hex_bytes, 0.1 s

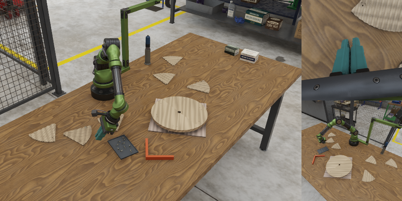R -235 1024 1171, -52 86 1, -31 -20 93, 6. Camera 1079, 1 57 82, 100 -2 0

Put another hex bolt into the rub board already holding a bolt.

855802832796892882F34
